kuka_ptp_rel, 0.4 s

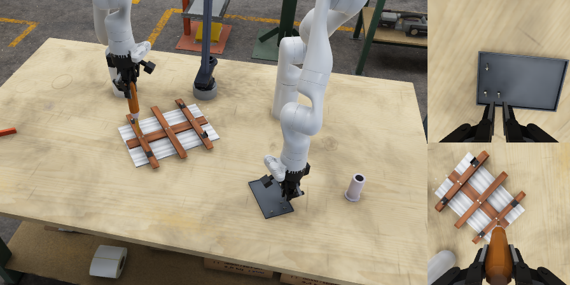R joints 61 6 33 113 -4 62 58, 335 -163 248, 0 0 -100, 99 -12 0, 30. L joints -18 40 -18 108 22 36 40, 486 374 48, -1 2 -100, -82 -58 0, 11. Camera 1254 307 1014, -69 -15 -71, -21 98 0

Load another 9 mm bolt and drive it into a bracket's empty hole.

R: GRIP(0.0)
L: PTP_REL {A1 9.52, A2 3.52, A3 5.36, A4 -5.46, A5 2.65, A6 7.68, A7 -7.44}
L: GRIP(7.9)
